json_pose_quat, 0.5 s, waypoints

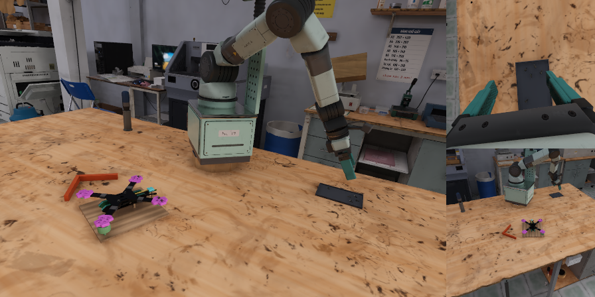R -381 324 860, -40 26 -88, 64 77 -6, 94. Camera 286 953 1220, -29 -88 -37, -96 29 7
{"arm": {"position": [-0.381, 0.324, 0.860], "rotation": [0.243, -0.337, -0.908, -0.055], "gripper": 0.094}}

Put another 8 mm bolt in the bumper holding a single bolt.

{"arm": {"position": [-0.357, 0.325, 0.848], "rotation": [0.200, -0.366, -0.905, -0.082]}}
